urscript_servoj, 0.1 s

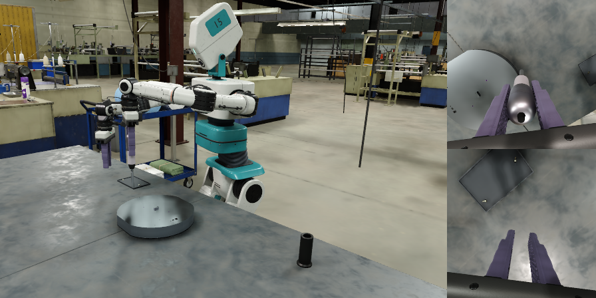R joints 77 16 -75 62 -106 94 75, 579 -116 875, 0 1 -100, 53 85 1, 24. L joints 100 28 -90 77 -83 96 41, 539 150 1004, 1 0 -100, -16 -99 0, 36. Torso joints 355. Base. Camera 933 1530 1409, -49 -83 -27, -86 51 3
servoj([1.3485, 0.2850, -1.3037, 1.0812, -1.8511, 1.6392, 1.3151]) # right
rq_move(207) # right
servoj([1.7401, 0.4830, -1.5684, 1.3435, -1.4400, 1.6806, 0.7114]) # left
rq_move(184) # left
set_torso([0.355])
set_base([0.000, 0.000, 0.0000])

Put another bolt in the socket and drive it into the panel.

servoj([1.3632, 0.2038, -1.3176, 1.0076, -1.8588, 1.6316, 1.2819]) # right
servoj([1.7448, 0.5539, -1.5656, 1.3984, -1.4347, 1.6907, 0.7401]) # left
rq_move(254) # left
set_base([0.000, 0.000, -0.0083])
